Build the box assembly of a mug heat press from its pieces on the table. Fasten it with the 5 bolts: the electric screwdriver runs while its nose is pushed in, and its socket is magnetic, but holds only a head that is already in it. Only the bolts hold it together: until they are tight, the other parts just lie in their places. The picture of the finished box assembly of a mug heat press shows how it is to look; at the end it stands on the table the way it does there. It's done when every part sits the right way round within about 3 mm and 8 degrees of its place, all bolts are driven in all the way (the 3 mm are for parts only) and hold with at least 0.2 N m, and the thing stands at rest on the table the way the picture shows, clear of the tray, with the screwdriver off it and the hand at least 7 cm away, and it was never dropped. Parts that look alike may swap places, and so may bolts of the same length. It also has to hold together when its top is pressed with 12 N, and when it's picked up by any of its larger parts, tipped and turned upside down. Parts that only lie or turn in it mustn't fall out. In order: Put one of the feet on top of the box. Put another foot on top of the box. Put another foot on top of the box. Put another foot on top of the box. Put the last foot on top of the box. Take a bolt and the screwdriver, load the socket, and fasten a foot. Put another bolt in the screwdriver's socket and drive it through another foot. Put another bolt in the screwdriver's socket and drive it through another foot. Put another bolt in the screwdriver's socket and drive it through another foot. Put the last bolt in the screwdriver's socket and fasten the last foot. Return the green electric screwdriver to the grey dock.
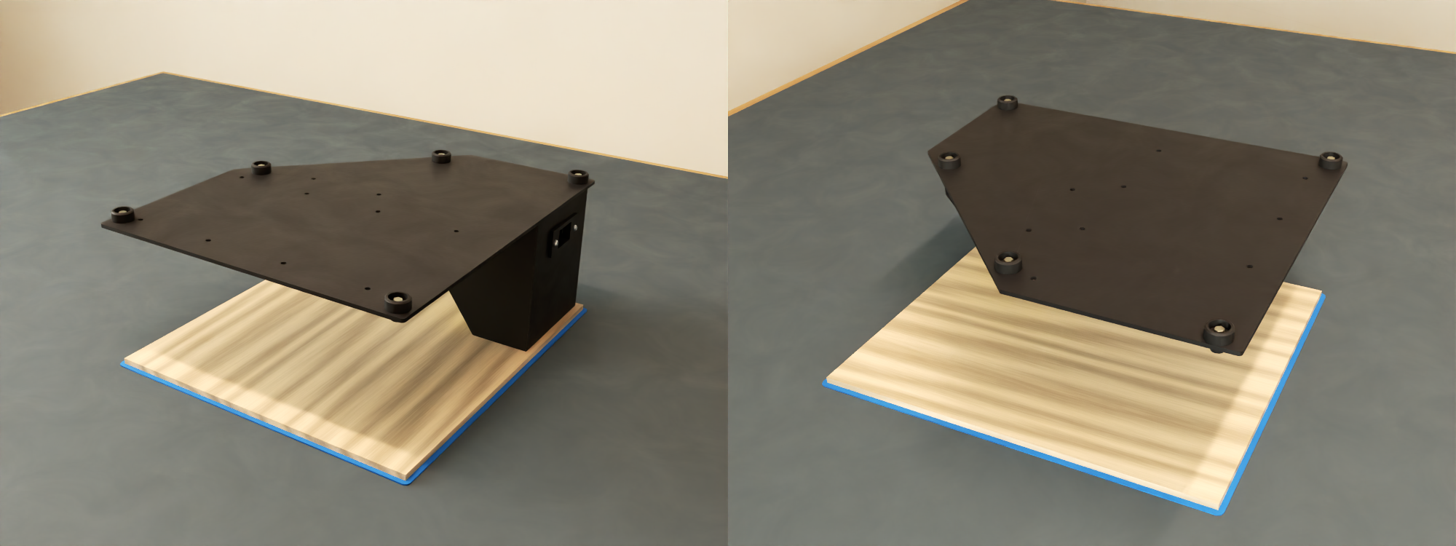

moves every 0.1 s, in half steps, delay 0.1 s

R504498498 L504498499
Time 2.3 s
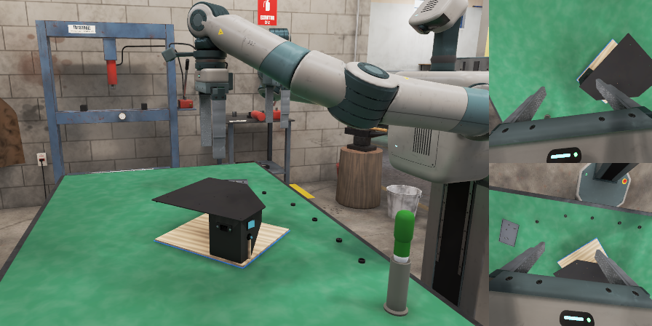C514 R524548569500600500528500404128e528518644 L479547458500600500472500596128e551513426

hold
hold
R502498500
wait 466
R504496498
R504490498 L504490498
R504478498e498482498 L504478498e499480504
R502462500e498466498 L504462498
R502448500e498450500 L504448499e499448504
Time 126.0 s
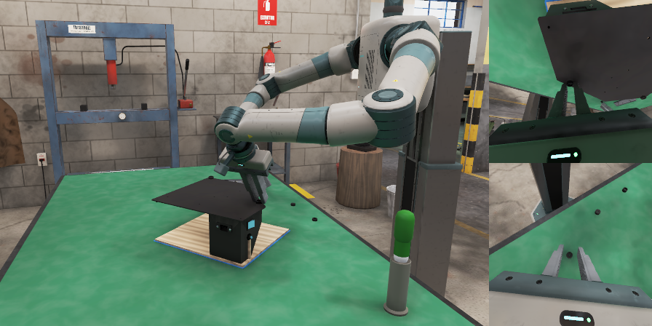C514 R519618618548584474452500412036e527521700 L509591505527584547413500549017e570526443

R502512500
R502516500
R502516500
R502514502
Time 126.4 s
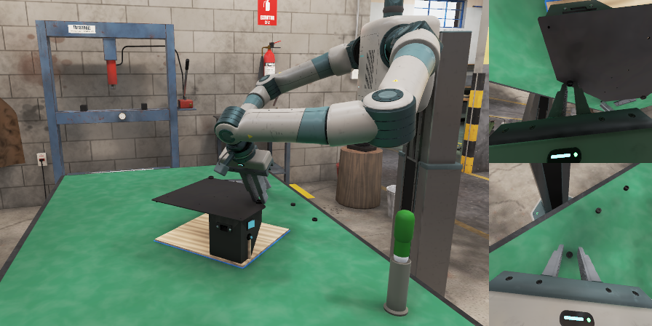C514 R520620618548584474452500412036e527522699 L509591505527584547413500549017e570526443

R502510502
R502506502
hold
hold
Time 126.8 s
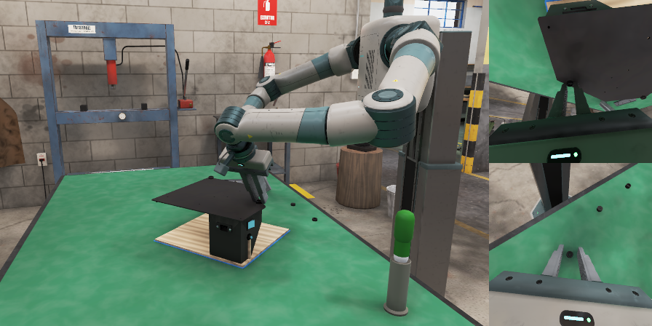C514 R520622618548584474452500412036e527524699 L509591505527584547413500549017e570526443

R502500502500500500493
hold
R502500502500500500493
hold
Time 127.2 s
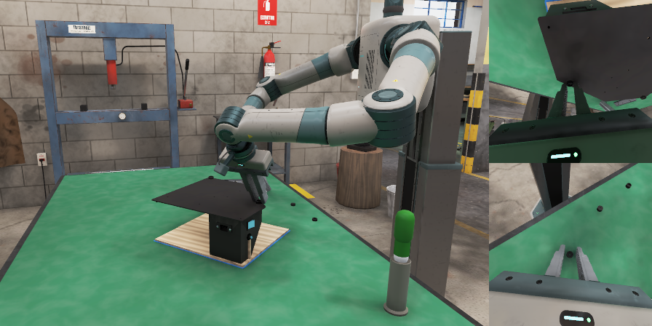C514 R520622618548584474452501412029e527524699 L509591505527584547413500549017e570526443

R500498502500500500493
hold
R500498502500500500493
R502498500
hold
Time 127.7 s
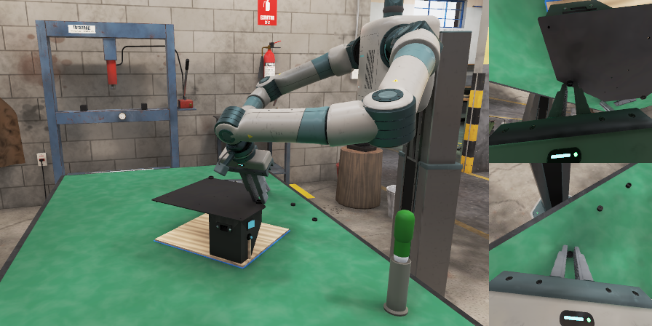C514 R520622618548584474452501412017e527524699 L509591505527584547413500549017e570526443

R502498500500500500504
R502498502
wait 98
L502500502500500500515
L502500502500500500513
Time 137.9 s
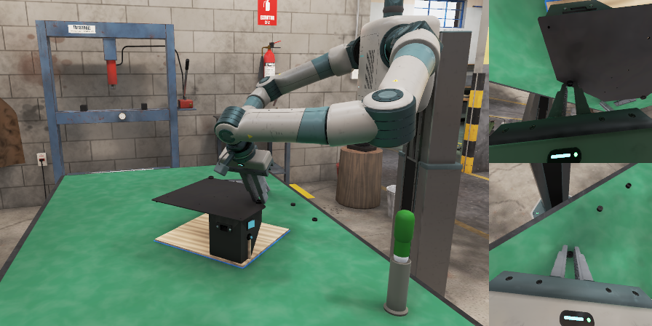C514 R520622618548584474452501412017e527524698 L509591505527584547413500549017e570526443

hold
hold
L502498504
R502482500 L502486504
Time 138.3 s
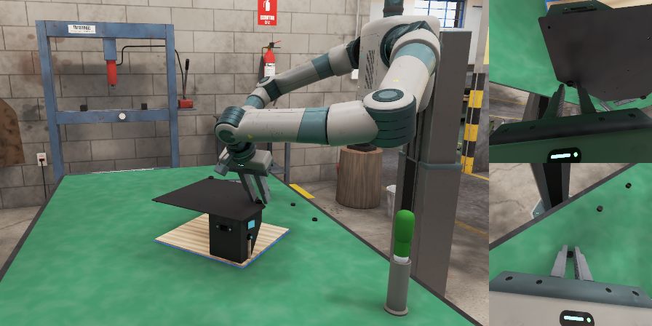C514 R520622618548584474452501412017e527524698 L509591505527584548413500549029e570526443

R501462496 L507474507
R495436478500506502500 L525472523
R488418453500514502500e479456493 L550484546
R481410428500522502500 L568504562
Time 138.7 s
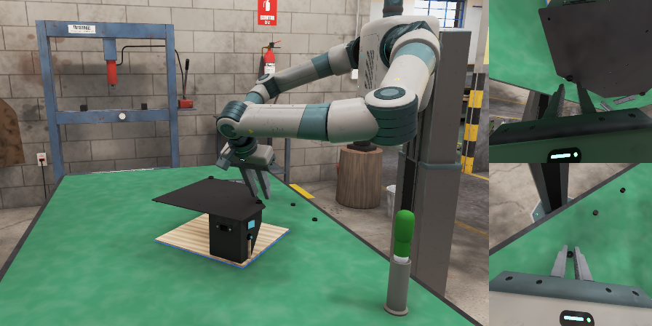C514 R519617617548584474451501413017e527521700 L510588506527584547413500549030e571525443

R477412412502526502500 L575520567e525508491
R476418404502532502500 L575532567
R473422403502534504500 L573536567502498500506
R473428401501538504500 L573540567
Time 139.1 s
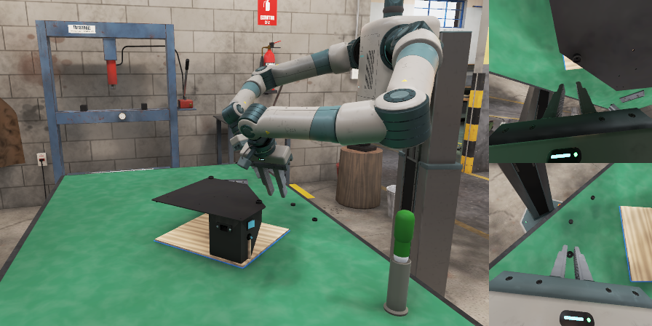C514 R515600600541585468436502423017e522513695 L523591519527584547413500549031e576525440

R471432397498540502500 L572538569
R470440393498540500500e473470445 L572538569
R466446390498540500500 L572540569
R465456386498540500500 L571542567
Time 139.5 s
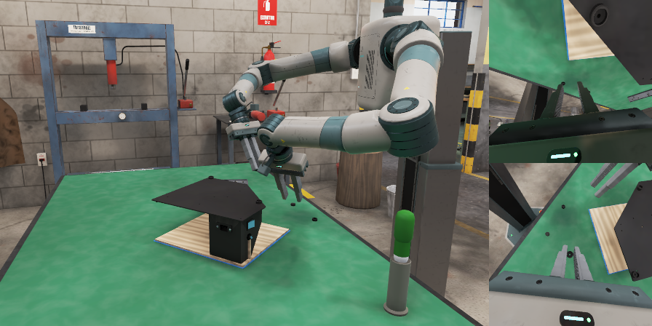C514 R509588582531586459420501440017e517507687 L536599531526584548412500548036e579530441

R465466384496538501500 L571542567
R466478381496536501500 L571544567
R464486382496532501500 L571546565
R468498389496528501500 L564548556
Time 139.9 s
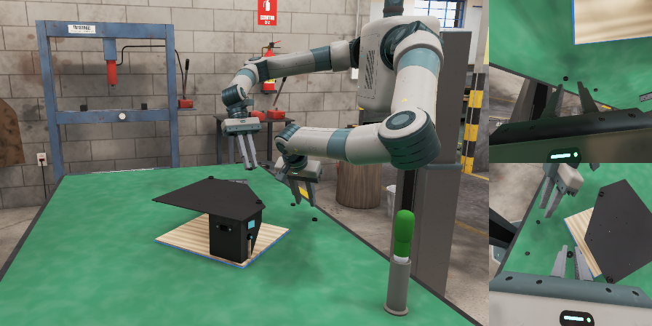C514 R503583561522585452408501460017e512503674 L548607542526584548412500548036e582536443

R472508405496522501500e491510418 L553548548
R482520438496514501500 L534542532
R490528469 L519534520
R497524492 L507522507
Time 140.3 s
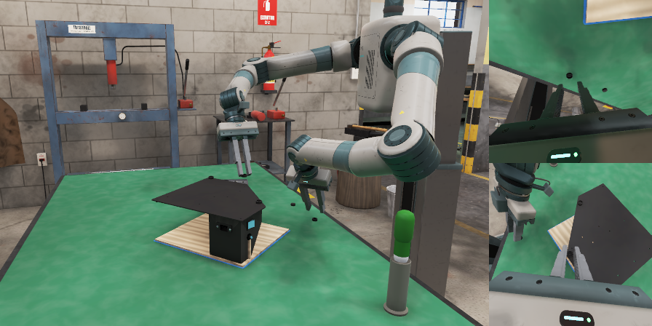C514 R498585545516584449404501472017e510504659 L556615550526584548412500548036e584544447

hold
R502502502
hold
hold
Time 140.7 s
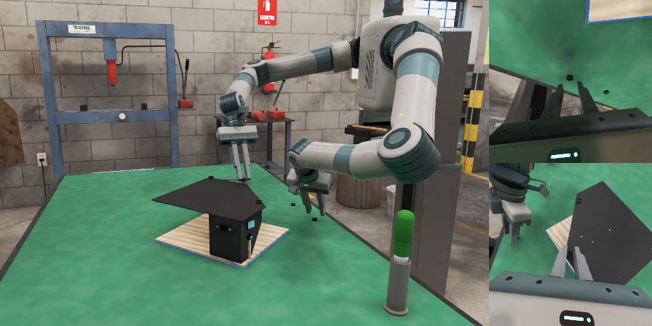C514 R497588544516584448404501472017e511507658 L557617550526584548412500548036e584545448

hold
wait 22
R502498500
R505502491
R506504483
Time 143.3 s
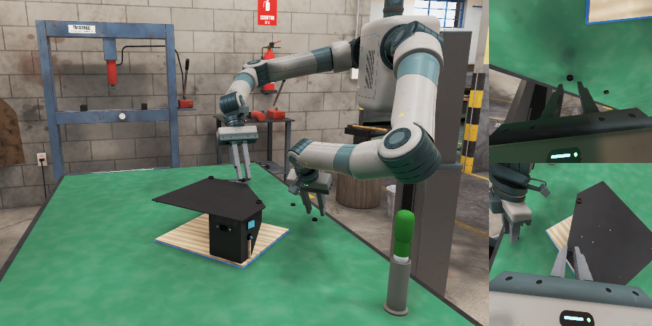C514 R497588544516584448404501472017e511507658 L557617550526584548412500548036e584545448

R507508477
R507510479500502502500
R506510487
R505508493
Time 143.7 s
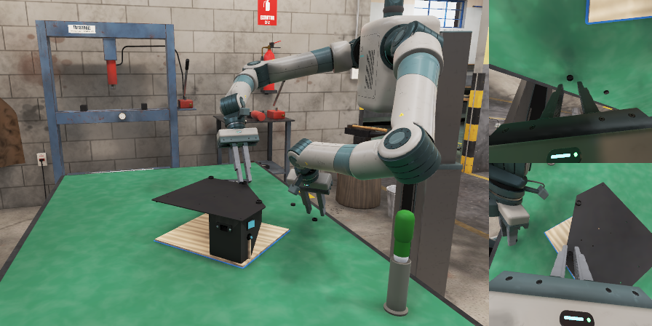C514 R498589540516584448404500472017e511508654 L557617550526584548412500548036e584545448

R502506500
hold
hold
hold
